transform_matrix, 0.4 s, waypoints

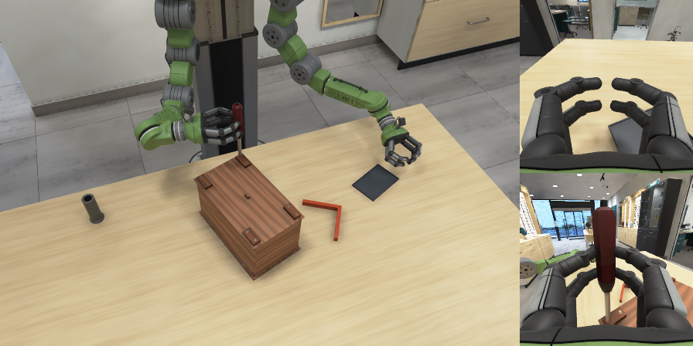R 507 -139 1094, 26 96 9, 97 -26 -1, 18, tips 18 -18 145, 18 16 145, -18 16 145, -18 -18 145. L 651 426 859, 97 0 -26, 0 -100 0, 12, tips 18 14 131, 18 -14 130, -18 -14 130, -18 14 130. Base. Camera 1420 -403 1988, -61 23 -76, 34 94 0
right matrix: -0.010 0.965 0.262 0.507 -0.094 -0.261 0.961 -0.139 0.996 -0.015 0.093 1.094; gripper: 0.018; thumb: 0.018 -0.018 0.145; index: 0.018 0.016 0.145; middle: -0.018 0.016 0.145; ring: -0.018 -0.018 0.145
left matrix: 0.257 -0.002 0.967 0.651 -0.003 -1.000 -0.002 0.426 0.967 -0.002 -0.257 0.859; gripper: 0.012; thumb: 0.018 0.014 0.131; index: 0.018 -0.014 0.130; middle: -0.018 -0.014 0.130; ring: -0.018 0.014 0.130
base: 0.000 0.000 0.000

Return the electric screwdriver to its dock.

right matrix: -0.004 0.964 0.265 0.507 -0.089 -0.264 0.960 -0.139 0.996 -0.020 0.087 1.089; gripper: 0.003; thumb: 0.019 0.004 0.134; index: 0.018 -0.017 0.127; middle: -0.018 -0.017 0.127; ring: -0.017 0.016 0.127
left matrix: 0.257 -0.003 0.966 0.651 -0.003 -1.000 -0.002 0.426 0.966 -0.002 -0.257 0.859; index: 0.018 -0.013 0.131
